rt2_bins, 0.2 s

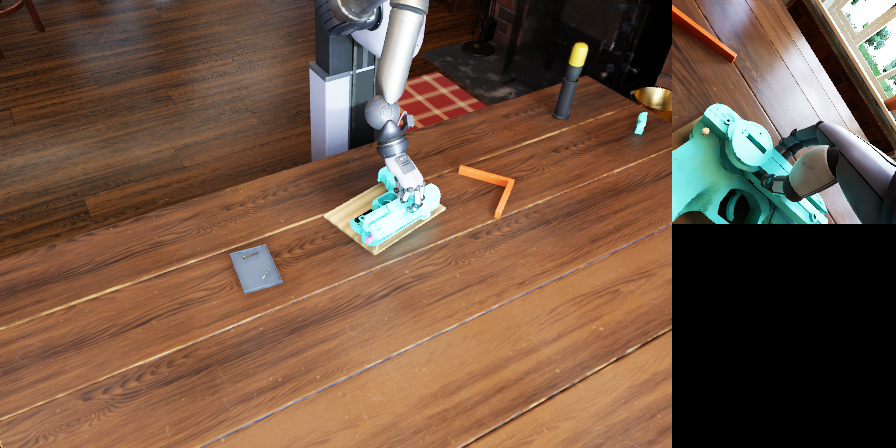R 494 -243 66, -10 -2 -99, 98 16 -11, 26, tips 12 19 104, 20 57 106, 5 57 105, -8 36 47. Base. Camera 1274 -870 884, -64 38 -67, 50 87 1

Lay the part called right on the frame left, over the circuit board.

0 128 128 128 128 128 128 255 128 128 128 128 128 128 128 128 128 128 128 128 128 128 128
